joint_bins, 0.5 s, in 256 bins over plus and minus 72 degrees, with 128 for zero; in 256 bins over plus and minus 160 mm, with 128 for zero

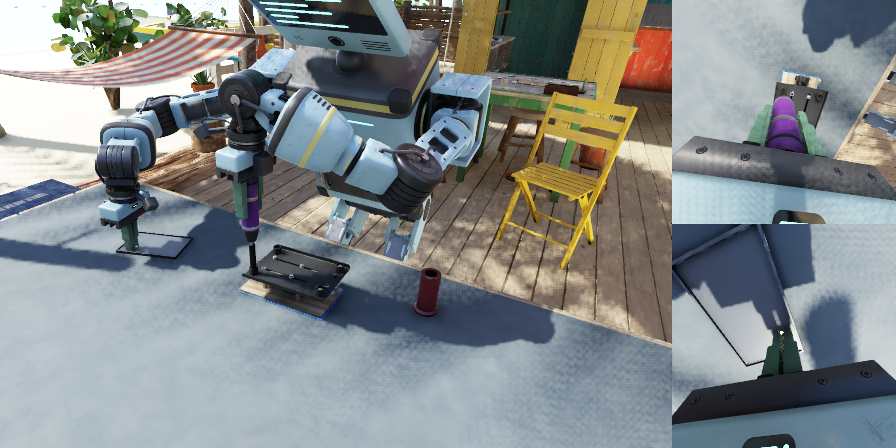R joints 101 56 -75 96 76 -90 115, 536 -357 16, 1 -5 -100, 97 22 0, 3. L joints 114 5 -60 81 78 -115 -19, 526 -5 201, 0 -3 -100, -100 0 0, 33. Torso joints 333. Base. Camera 1107 476 566, -78 -40 -47, -47 88 4

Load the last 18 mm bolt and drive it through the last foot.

128 128 128 128 128 128 128 1 128 128 128 128 128 128 128 1 128 128 128 128
